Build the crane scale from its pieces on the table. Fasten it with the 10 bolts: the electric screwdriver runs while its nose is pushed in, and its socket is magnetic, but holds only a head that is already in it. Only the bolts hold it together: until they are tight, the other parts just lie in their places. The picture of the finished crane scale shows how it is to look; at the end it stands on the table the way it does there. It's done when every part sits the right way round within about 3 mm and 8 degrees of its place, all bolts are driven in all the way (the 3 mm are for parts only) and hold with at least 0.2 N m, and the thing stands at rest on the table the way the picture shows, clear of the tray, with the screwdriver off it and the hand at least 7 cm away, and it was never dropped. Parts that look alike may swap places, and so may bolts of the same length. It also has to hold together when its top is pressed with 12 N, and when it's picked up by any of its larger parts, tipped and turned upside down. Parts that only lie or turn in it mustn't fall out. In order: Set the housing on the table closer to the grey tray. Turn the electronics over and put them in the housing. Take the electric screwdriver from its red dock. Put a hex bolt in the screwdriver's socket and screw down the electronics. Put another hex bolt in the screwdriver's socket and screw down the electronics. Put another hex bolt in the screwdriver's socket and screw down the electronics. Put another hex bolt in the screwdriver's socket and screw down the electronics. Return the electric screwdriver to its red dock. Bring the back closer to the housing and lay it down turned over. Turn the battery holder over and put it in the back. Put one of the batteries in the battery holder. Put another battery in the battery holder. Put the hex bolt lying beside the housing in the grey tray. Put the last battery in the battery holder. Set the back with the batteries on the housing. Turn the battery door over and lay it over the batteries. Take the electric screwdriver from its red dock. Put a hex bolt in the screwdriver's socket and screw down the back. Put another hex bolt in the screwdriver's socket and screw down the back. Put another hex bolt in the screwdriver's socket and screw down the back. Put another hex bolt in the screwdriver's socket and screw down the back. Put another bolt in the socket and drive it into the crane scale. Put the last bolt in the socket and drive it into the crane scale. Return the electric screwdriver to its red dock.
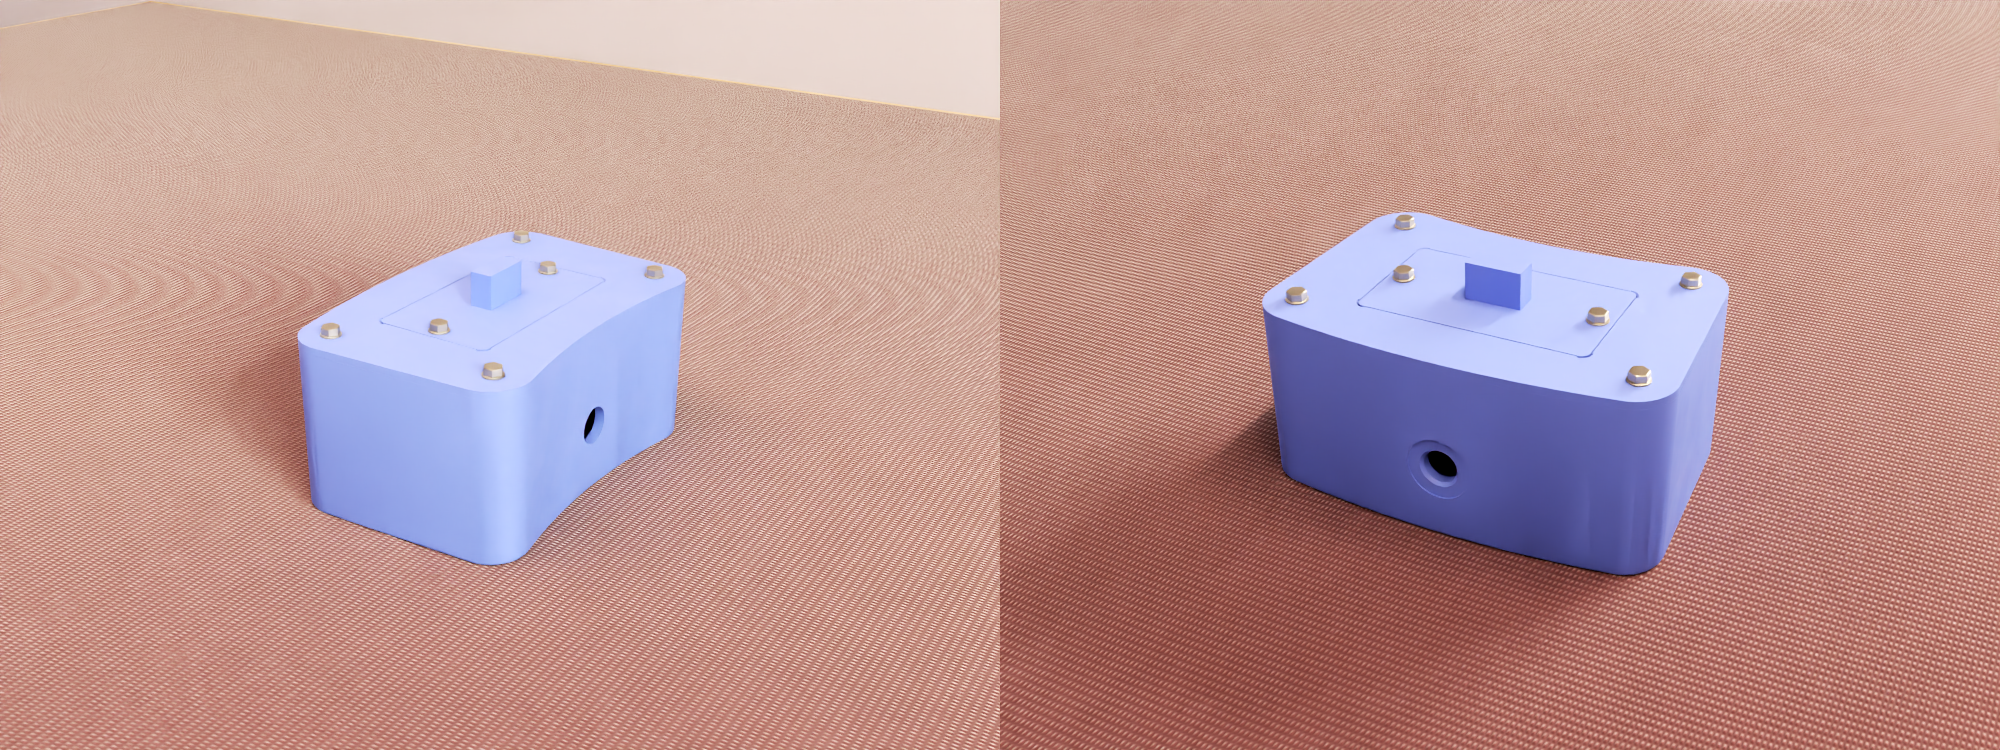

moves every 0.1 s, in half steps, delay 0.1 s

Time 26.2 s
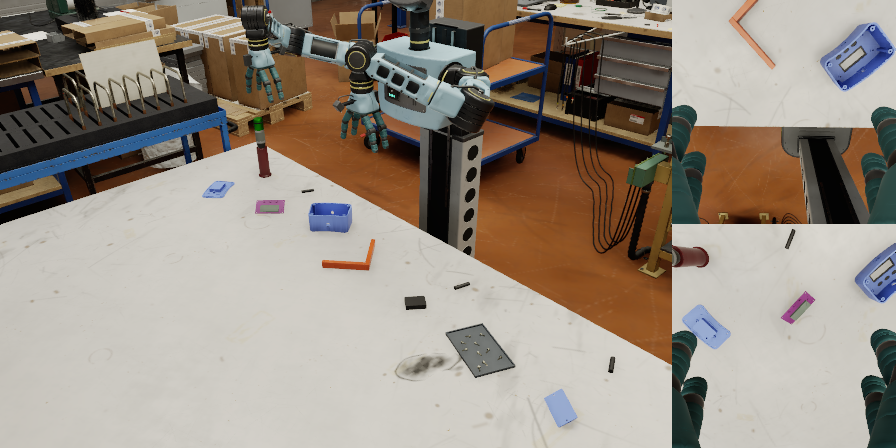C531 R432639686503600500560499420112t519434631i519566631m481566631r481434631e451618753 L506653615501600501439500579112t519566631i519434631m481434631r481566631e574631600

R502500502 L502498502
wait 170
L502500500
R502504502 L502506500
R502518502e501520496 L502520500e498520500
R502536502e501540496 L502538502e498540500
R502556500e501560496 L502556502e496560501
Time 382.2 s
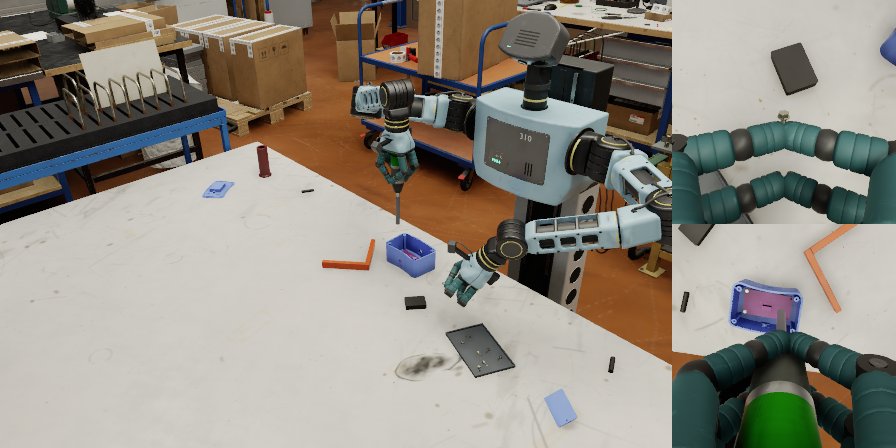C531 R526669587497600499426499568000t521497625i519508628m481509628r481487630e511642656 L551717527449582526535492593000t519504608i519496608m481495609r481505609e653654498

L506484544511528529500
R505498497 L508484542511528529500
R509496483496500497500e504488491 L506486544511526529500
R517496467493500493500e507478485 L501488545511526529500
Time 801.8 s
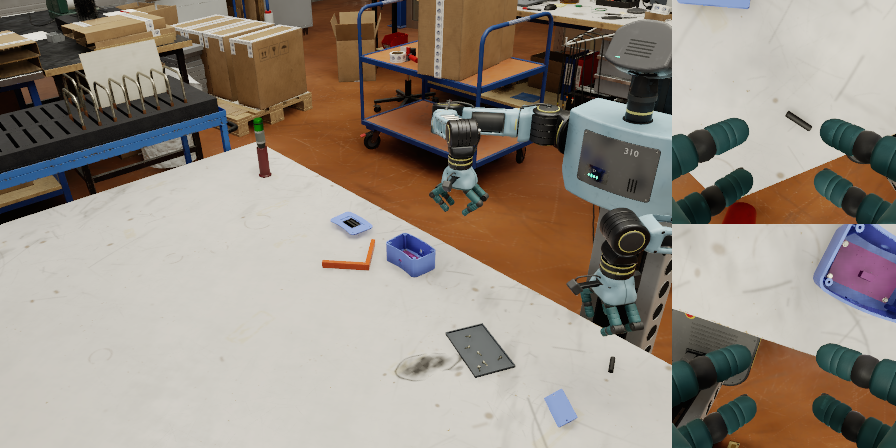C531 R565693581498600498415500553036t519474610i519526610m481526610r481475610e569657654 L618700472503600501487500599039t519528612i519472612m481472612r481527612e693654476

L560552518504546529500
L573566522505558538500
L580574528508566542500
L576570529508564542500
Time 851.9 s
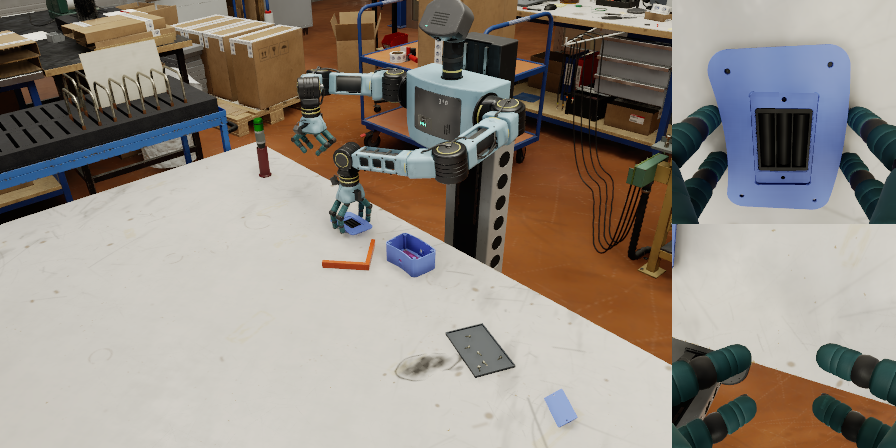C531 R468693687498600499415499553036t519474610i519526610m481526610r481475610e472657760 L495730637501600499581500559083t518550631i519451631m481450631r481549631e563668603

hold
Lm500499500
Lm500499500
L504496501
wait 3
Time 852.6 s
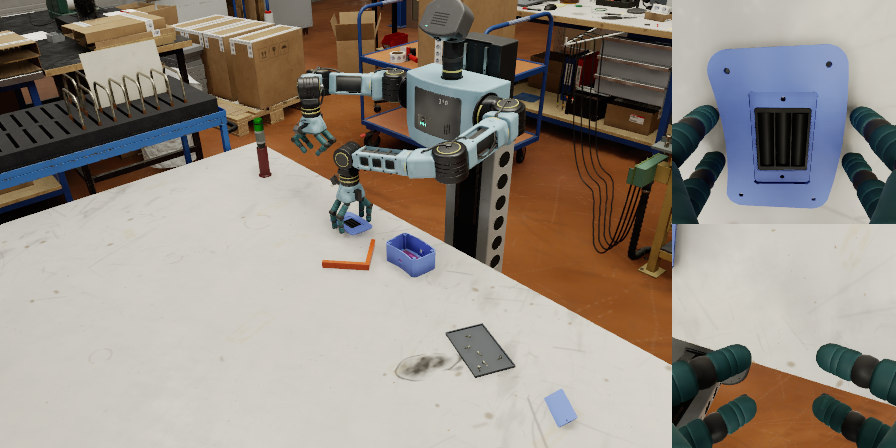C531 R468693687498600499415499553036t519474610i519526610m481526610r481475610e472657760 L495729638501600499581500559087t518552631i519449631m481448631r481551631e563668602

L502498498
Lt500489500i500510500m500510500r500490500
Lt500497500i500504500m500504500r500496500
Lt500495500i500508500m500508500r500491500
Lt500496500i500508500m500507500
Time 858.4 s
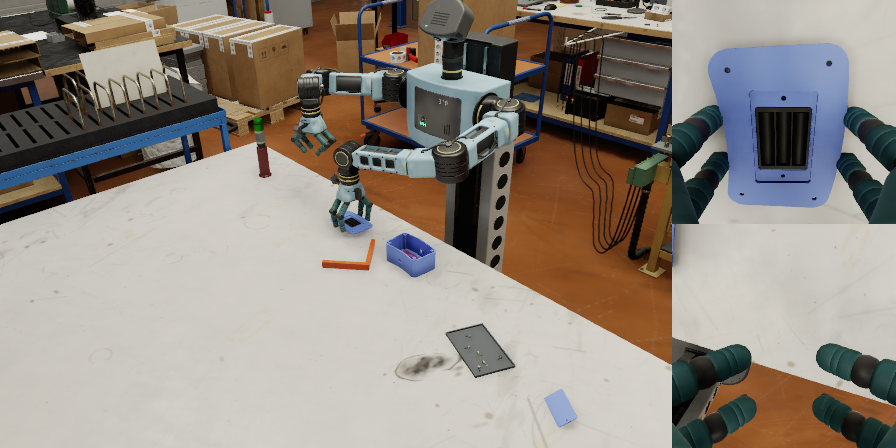C531 R468693687498600499415499553036t519474610i519526610m481526610r481475610e472657760 L495728637501600499581500559077t519547631i519453631m481453631r481547631e563667602

hold
hold
hold
hold
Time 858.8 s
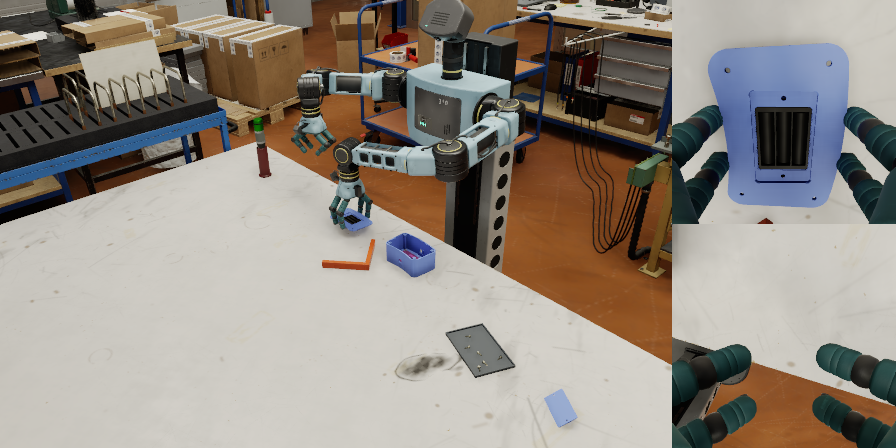C531 R468693687498600499415499553036t519474610i519526610m481526610r481475610e472657760 L495726638501600499581500559077t519547631i519453631m481453631r481547631e563666602

L504498499
hold
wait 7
L502490500
L500474500
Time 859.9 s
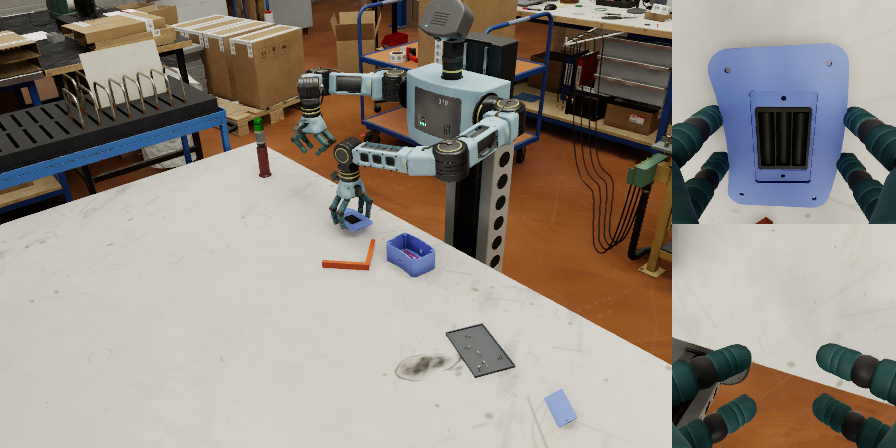C531 R468693687498600499415499553036t519474610i519526610m481526610r481475610e472657760 L495726637501600499581500559077t519547631i519453631m481453631r481547631e563666602

L500454500
L502436500
L502426498
L502422498
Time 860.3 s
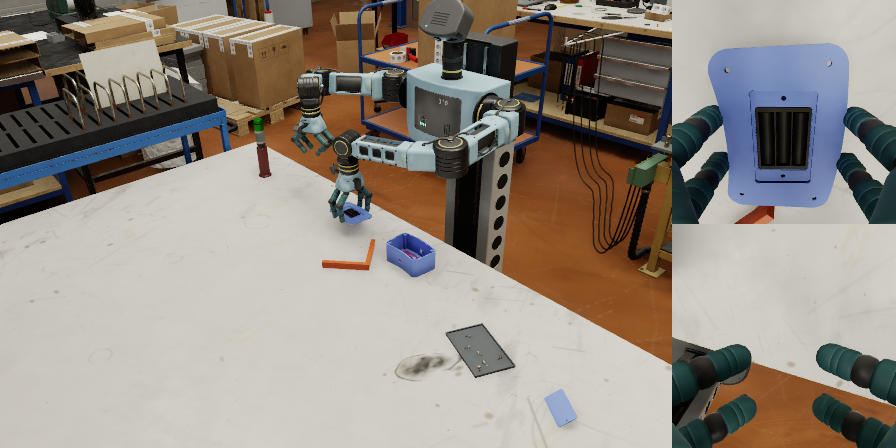C531 R468693687498600499415499553036t519474610i519526610m481526610r481475610e472657760 L495719638501600499581500559077t519547631i519453631m481453631r481547631e563664602

L501420496
L502420498
L503420494
L505422487
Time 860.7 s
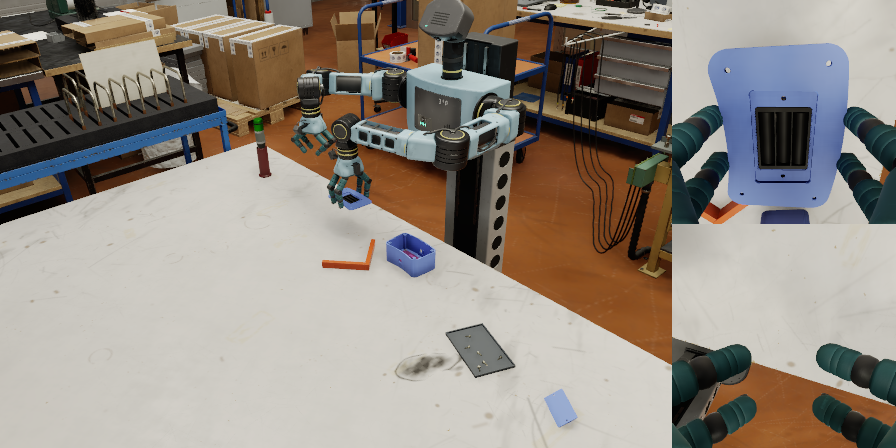C531 R468693687498600499415499553036t519474610i519526610m481526610r481475610e472657760 L495706637501600499581500559077t519547631i519453631m481453631r481547631e563658602

L509434465
L515454434
L521472404
L525484383
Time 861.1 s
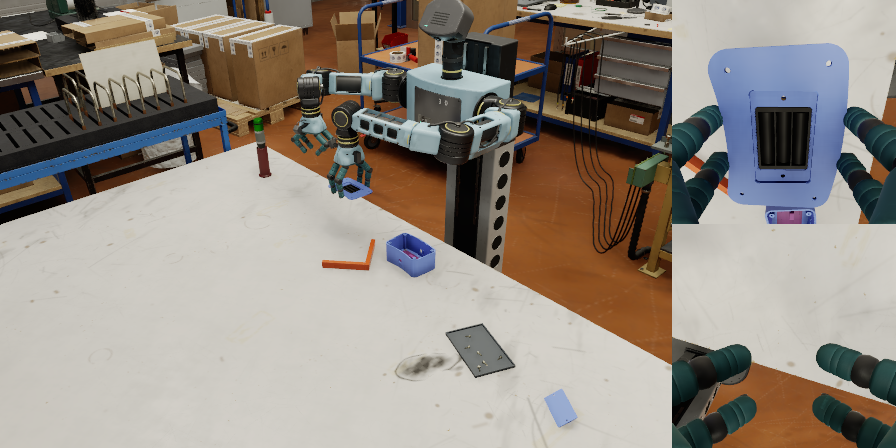C531 R468693687498600499415499553036t519474610i519526610m481526610r481475610e472657760 L496696631501600499581500559077t519547631i519453631m481453631r481547631e564653600

L527488373
L527488369
L527490369
L527490369
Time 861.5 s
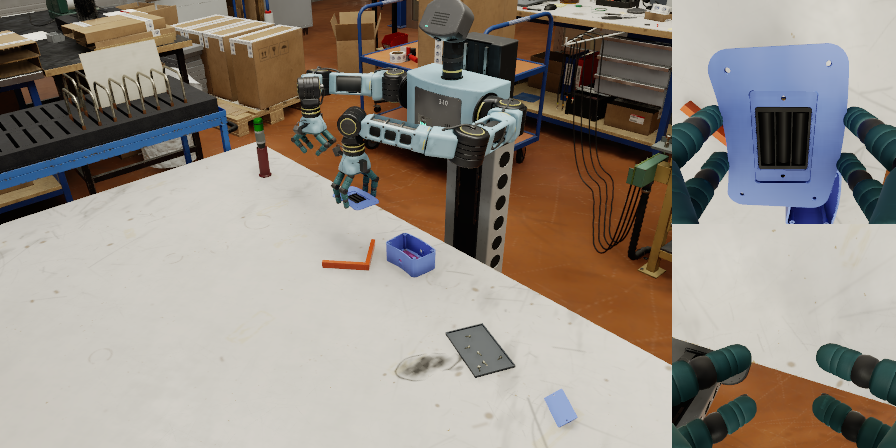C531 R468693687498600499415499553036t519474610i519526610m481526610r481475610e472657760 L499694610501600499581500559077t519546631i519453631m481453631r481547631e572653594

L527492369
L528494367
L525496368498498500500
L524496374
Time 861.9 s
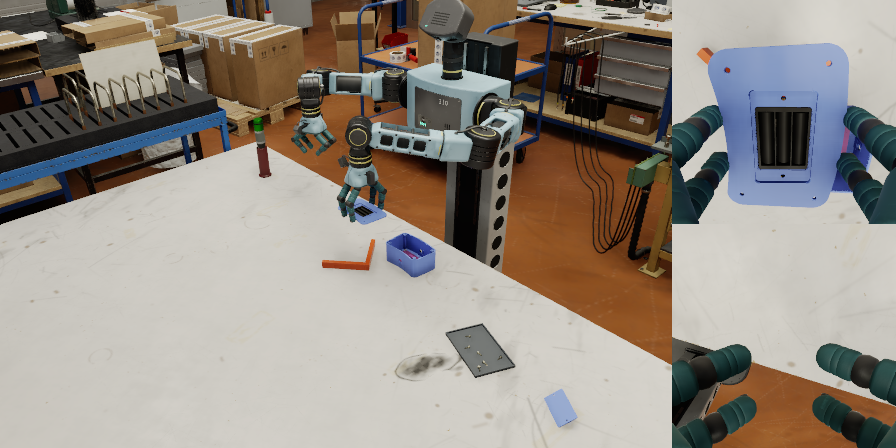C531 R468693687498600499415499553036t519474610i519526610m481526610r481475610e472657760 L503693589501600499581499559077t519546631i519453631m481453631r481547631e578652590

L519494392
L515494413
L510496439
hold
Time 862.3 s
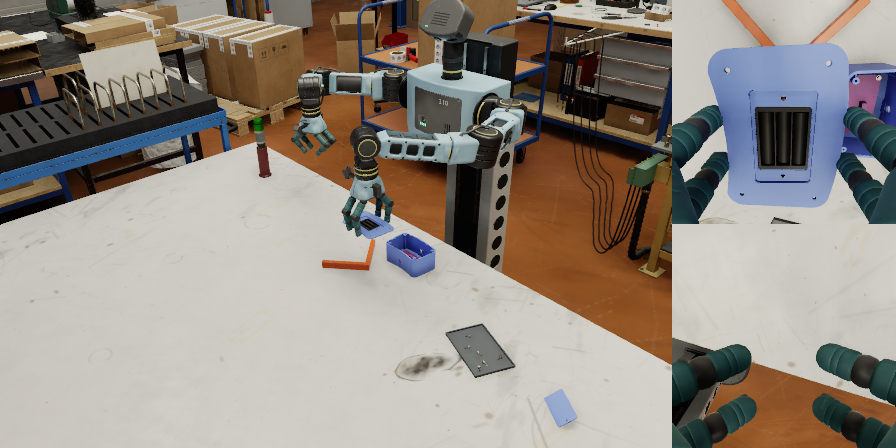C531 R468693687498600499415499553036t519474610i519526610m481526610r481475610e472657760 L506693572502600500580499560077t519546631i519453631m481453631r481547631e579652590

hold
hold
L502498500
hold
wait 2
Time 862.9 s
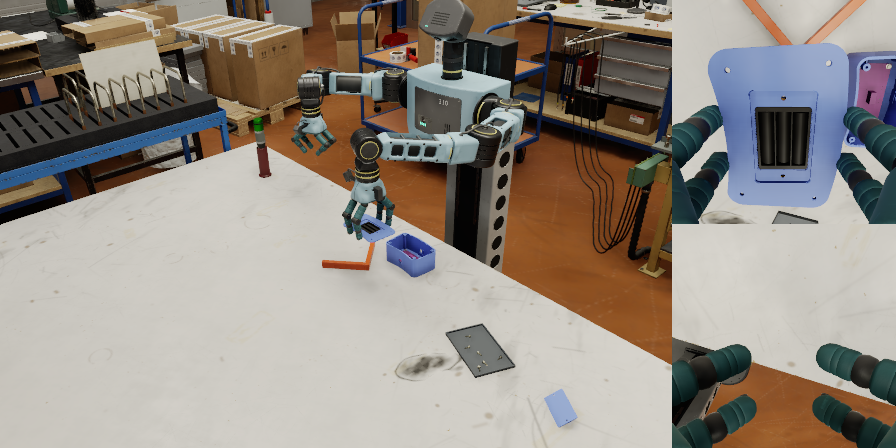C531 R468693687498600499415499553036t519474610i519526610m481526610r481475610e472657760 L506693569502600498580500560077t519546631i519453631m481453631r481547631e579651590

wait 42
L513504507
L526510515
L546520525
L563528533
L576534541
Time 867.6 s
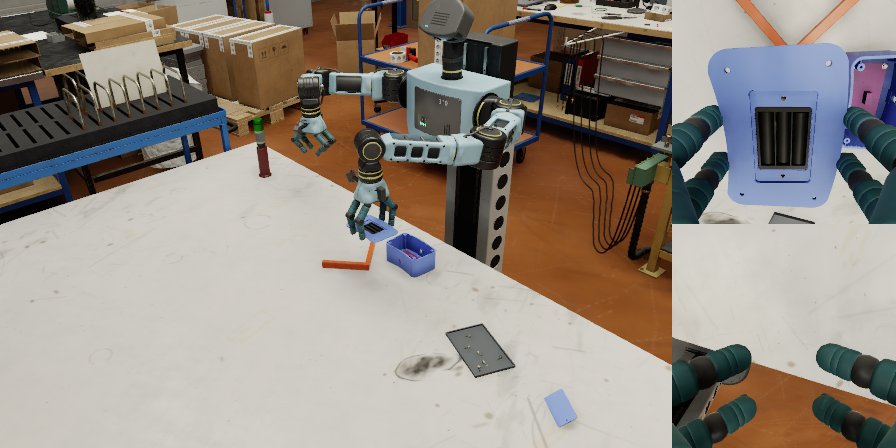C531 R468693687498600499415499553036t519474610i519526610m481526610r481475610e472657760 L509694570501600498580500560077t519546631i519453631m481453631r481547631e583652588

L583540547
L584540549502502498500
L584542549502502498500
L577540545
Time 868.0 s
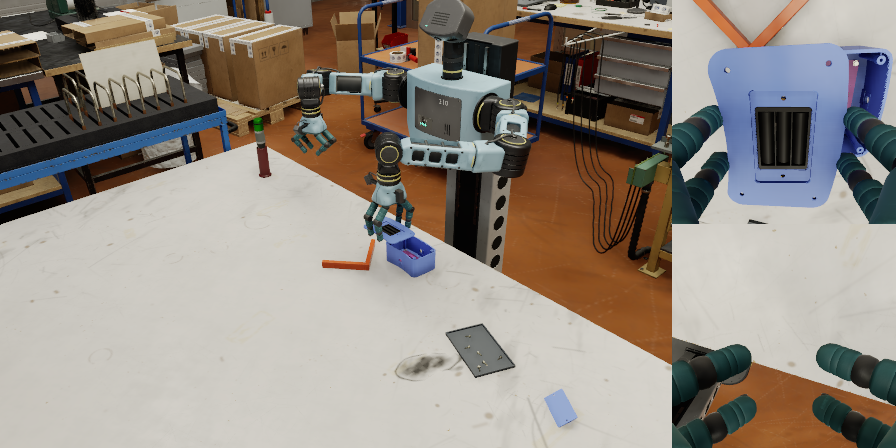C531 R468693687498600499415499553036t519474610i519526610m481526610r481475610e472657760 L521700577501600498580501559077t519546631i519453631m481453631r481547631e597656583

L569540542
L553540533
L537542521
L520544510
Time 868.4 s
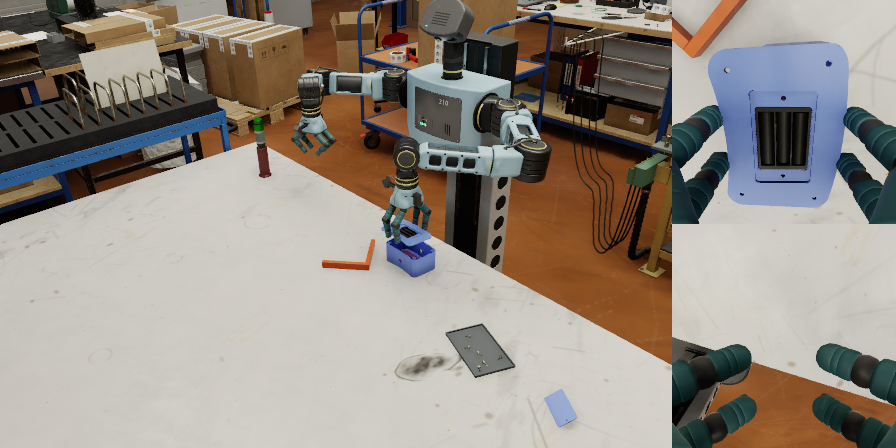C531 R469693687498600499415499553036t519474610i519526610m481526610r481475610e472657760 L532707584501600498581500559077t519546631i519453631m481453631r481547631e609659581

L511544504
L508534502
hold
hold
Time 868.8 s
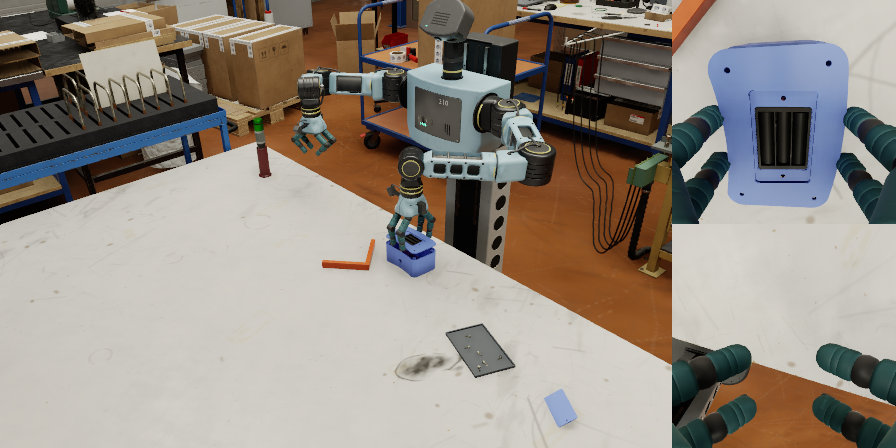C531 R468693687498600499415499553036t519474610i519526610m481526610r481475610e472657760 L535714585502600499581499559077t519546631i519453631m481453631r481547631e611662581

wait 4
L500500502
L500502502
L500504502
L502506500
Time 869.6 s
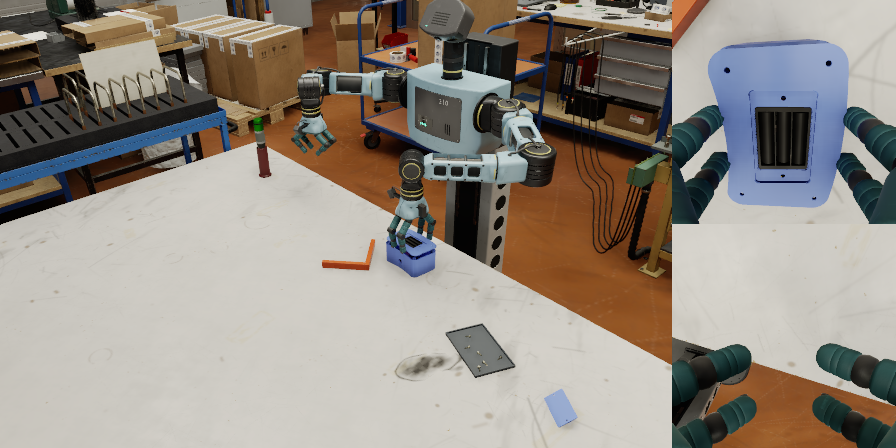C531 R468693687498600499415499553036t519474610i519526610m481526610r481475610e472657760 L535715585502600499581499559077t519546631i519453631m481453631r481547631e611662581

L502506500
L502506500
L502506502
L502506502
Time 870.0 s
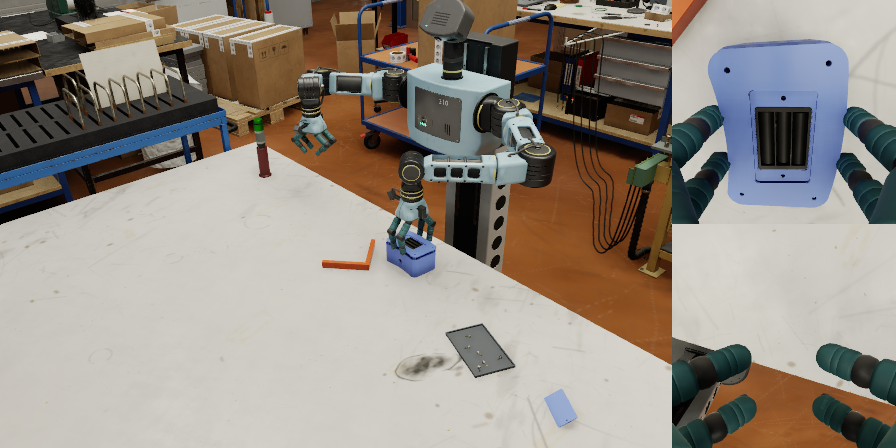C531 R468693687498600499415499553036t519474610i519526610m481526610r481475610e472657760 L535716585502600499581499559077t519546631i519453631m481453631r481547631e611662581

L502508502
L502508502
L502506502
hold
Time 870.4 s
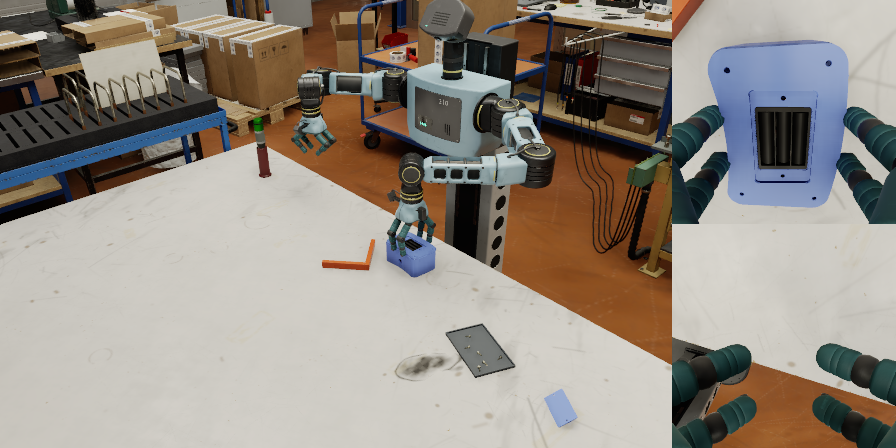C531 R468693687498600499415499553036t519474610i519526610m481526610r481475610e472657760 L535718585502600499581500559077t519546631i519453631m481453631r481546631e611663581

hold
Lm500508501
hold
hold
hold
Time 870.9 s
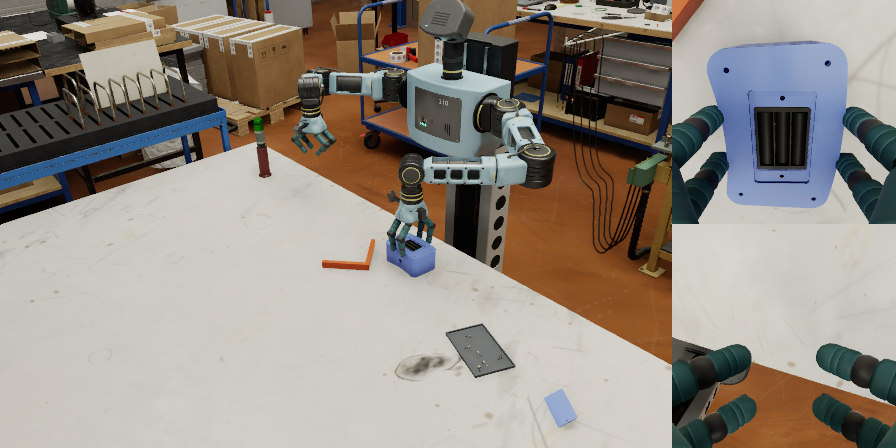C531 R468693687498600499415499553036t519474610i519526610m481526610r481475610e472657760 L535718585501600498581500559077t519546631i519453631m481453631r481546631e611663581

Lt500497500i500507500m500507500r500495500
Lt500499500i500503500m500503500r500498500
Lt500501500i500499500m500499500r500501500
Lt500503500i500497500m500497500r500503500
Lt500505500i500495500m500495500r500505500
Lt500508500i500494500m500493500r500508500
Lt500506500i500496500m500496500r500506500
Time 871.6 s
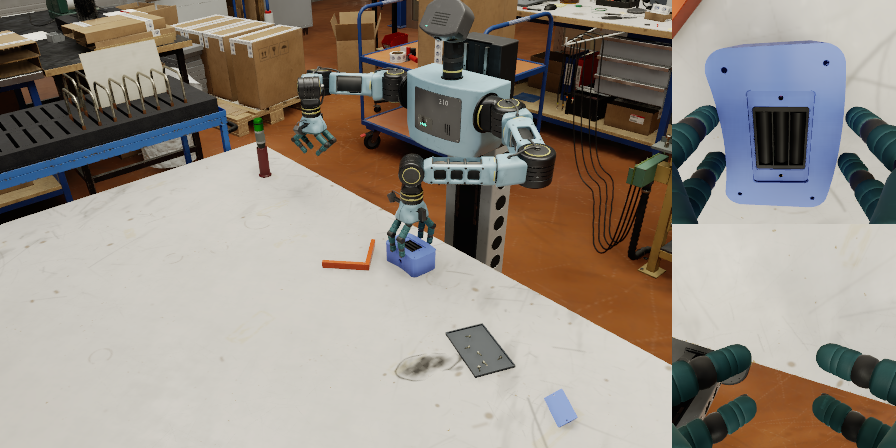C531 R468693687498600499415499553036t519474610i519526610m481526610r481475610e472657760 L535718585502600499581500559085t519550631i519449631m481449631r481549631e611663581

Lt500503500
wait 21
L502490500
L502480500t500494500i500507500m500506500r500494500
L500470500t500488500i500513500m500512500r500488500
